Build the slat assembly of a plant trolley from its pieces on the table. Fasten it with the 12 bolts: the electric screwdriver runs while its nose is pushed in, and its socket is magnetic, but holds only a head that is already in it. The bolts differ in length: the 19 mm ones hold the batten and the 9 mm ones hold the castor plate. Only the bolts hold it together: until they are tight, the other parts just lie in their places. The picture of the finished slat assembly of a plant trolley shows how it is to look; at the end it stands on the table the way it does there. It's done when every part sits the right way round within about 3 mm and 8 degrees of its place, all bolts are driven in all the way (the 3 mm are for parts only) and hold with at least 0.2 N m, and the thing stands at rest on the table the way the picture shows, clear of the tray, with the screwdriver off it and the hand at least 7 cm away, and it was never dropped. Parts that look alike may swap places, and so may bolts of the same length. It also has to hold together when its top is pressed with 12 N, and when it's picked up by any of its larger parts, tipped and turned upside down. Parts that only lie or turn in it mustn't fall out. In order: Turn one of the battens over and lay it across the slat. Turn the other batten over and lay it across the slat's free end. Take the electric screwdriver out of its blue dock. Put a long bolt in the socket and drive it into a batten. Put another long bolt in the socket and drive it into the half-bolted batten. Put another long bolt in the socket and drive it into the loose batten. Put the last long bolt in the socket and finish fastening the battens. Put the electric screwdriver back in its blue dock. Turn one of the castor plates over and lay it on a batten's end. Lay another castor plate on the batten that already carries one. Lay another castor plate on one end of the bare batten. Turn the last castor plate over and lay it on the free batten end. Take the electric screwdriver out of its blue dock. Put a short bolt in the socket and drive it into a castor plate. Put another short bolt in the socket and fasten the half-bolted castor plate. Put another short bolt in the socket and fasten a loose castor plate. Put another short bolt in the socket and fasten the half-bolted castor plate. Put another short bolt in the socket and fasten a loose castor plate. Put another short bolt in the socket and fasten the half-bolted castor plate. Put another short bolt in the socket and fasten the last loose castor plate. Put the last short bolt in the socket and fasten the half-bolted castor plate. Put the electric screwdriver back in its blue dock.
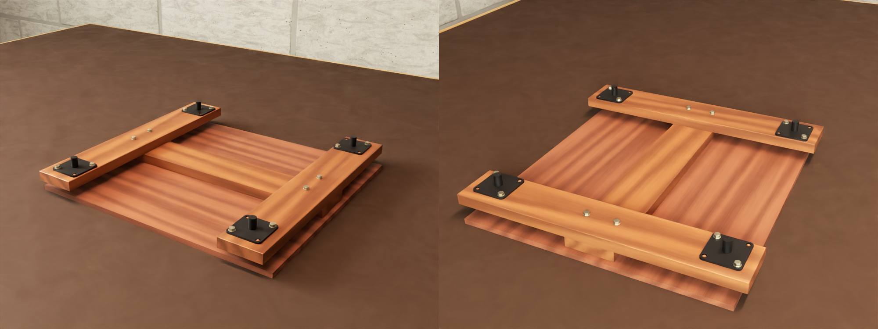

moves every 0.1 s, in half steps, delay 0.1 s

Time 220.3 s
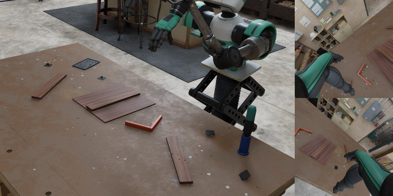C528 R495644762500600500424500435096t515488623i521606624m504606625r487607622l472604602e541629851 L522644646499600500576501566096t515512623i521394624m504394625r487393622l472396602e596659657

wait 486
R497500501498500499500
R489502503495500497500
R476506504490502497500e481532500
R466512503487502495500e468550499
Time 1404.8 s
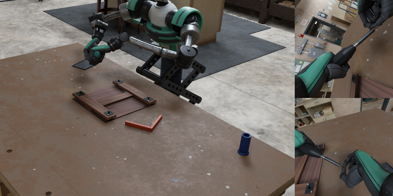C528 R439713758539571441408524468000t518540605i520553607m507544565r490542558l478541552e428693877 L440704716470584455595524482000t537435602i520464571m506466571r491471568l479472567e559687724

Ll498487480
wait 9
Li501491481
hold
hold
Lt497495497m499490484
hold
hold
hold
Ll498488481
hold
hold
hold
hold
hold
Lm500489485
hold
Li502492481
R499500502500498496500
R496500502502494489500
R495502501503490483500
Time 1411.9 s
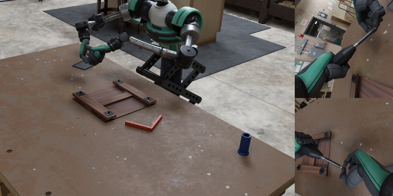C528 R439713758578549461437561452000t518540605i520553607m507544565r490542558l478541552e429693872 L440704716470584455595524482000t537435602i520464571m506466571r491471568l479472567e559687724

Ll499487480
hold
hold
Lt497494496
hold
hold
hold
R502500501
R503500499
R503500499 Ll498487481
hold
Li501491482
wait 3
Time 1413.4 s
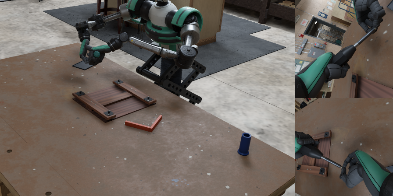C528 R440713758578549461437561452000t518540605i520553607m507544565r490542558l478541552e429693872 L440704716470584455595524482000t536435602i519464571m506466571r491471568l479472567e559687724

hold
Lt498495497
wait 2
R501496498
R502494497
R503494495500498496500 Li502491481
R502496497501496494500
R501496498499500502500
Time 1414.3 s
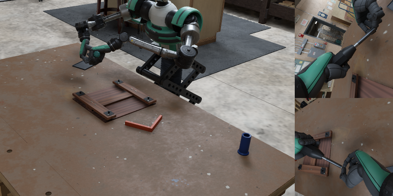C528 R440712757579548462439563451000t519540605i520553607m507544565r490542558l478541552e429693871 L440704716470584455595524482000t536435602i520464571m506466571r491471568l479472567e559687724

R502496501497506512500
R502498501499506509500
R502498501501500498500
R502500501
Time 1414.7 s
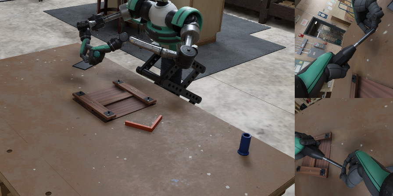C528 R440712757576551460435560452000t518540605i520553607m507544565r490542558l478541552e429693871 L440704716470584456595524482000t536435602i520464571m506466571r491471568l479472567e559687724

R501502503499498497500
hold
R501500505
R500502507
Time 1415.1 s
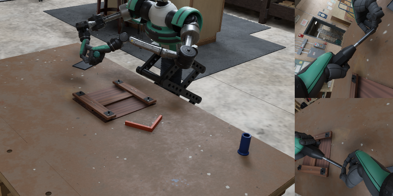C528 R440712757578549461437561452000t519540605i520553607m507544565r490542558l478541552e429693871 L440704716470584455595524482000t536435602i520464571m506466571r491471568l479472567e559687724

R499504509
R499504509
R499502509i500498499 Ll498488480
R499502506t499502499i499499500
